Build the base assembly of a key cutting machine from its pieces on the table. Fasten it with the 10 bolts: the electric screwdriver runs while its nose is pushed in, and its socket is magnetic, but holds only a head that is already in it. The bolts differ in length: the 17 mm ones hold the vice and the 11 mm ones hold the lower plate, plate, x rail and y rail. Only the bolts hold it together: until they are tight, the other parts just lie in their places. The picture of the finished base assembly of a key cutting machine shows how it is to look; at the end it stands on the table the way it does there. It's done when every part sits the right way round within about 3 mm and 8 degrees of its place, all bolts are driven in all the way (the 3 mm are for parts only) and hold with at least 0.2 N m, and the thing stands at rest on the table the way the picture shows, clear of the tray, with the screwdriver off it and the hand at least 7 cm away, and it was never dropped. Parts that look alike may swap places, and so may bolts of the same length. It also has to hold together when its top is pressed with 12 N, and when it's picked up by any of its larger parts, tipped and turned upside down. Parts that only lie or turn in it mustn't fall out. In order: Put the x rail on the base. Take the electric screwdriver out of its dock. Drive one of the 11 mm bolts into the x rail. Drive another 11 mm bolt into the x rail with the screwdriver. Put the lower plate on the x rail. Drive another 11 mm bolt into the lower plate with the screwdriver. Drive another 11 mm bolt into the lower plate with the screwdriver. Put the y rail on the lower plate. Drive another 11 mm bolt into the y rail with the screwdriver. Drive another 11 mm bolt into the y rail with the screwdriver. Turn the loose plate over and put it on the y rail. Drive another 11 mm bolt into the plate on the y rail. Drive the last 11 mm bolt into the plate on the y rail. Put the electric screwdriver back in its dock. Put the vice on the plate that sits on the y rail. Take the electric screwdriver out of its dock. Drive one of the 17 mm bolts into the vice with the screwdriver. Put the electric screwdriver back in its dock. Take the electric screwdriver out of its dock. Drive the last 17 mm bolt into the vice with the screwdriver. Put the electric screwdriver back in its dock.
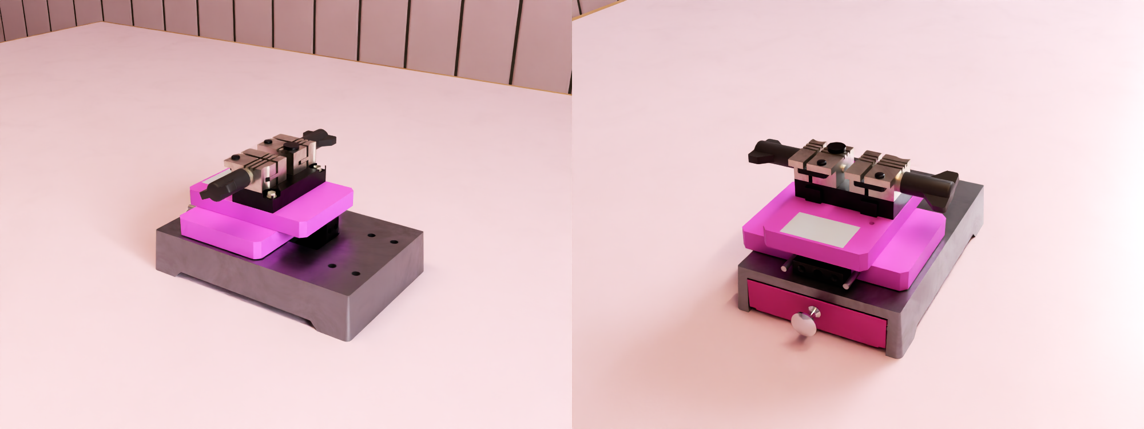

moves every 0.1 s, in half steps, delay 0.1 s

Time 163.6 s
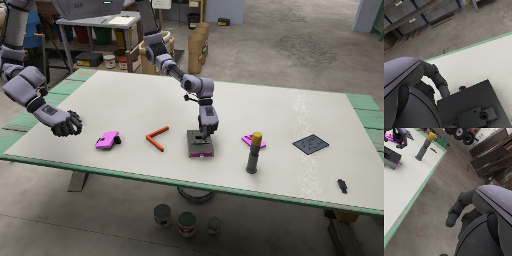C536 R391654449517598496595482474022t515520609i523572610m505544574r489540566l473538560e312619520 L515690500492600498473500596022t516479608i523428610m505457574r489460566l473462560e458624581

B518531500
B521536500
B524541500
B526545500
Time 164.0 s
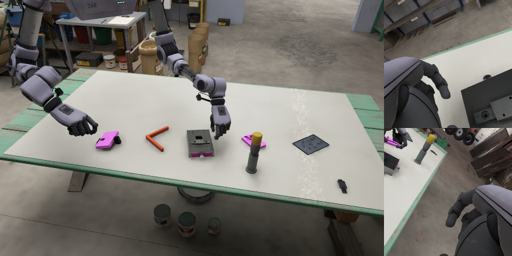C536 R406654450517598496595482474022t515520609i523572610m505544574r489540566l473538560e327619521 L529690502492600498473500596022t516479608i523428610m505457574r489460566l473462560e473624582

B528549500
B530552500
B532555500
B533557500
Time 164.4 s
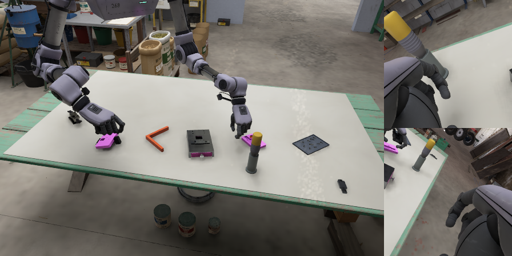C536 R431654452517598496595482474022t515520609i523572610m505544574r489540566l473538560e351619523 L554690504492600498473500596022t516479608i523428610m505457574r489460566l473462560e497624584

B534560500
B536563500
B537564500
B537564500
